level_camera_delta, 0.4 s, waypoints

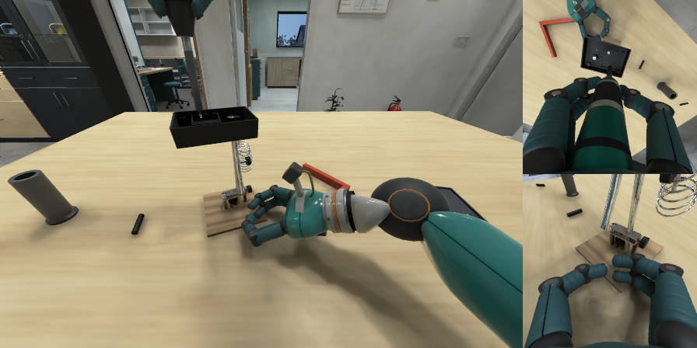R -23 254 229, -82 45 36, 40 -1 92, 5, tips 0 -12 129, 12 11 131, -12 10 130. L -94 -46 267, 1 100 1, -86 2 -51, 17, tips 0 17 144, 12 -19 146, -12 -15 146. Base. Head 0 35. Camera 274, 0 57 82, 100 0 0

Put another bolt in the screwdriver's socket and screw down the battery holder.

R499513499498500500507t500500500i500500500m500513509 L500502502500500500485t500477489i500523489m500516494 B500500500 E499498
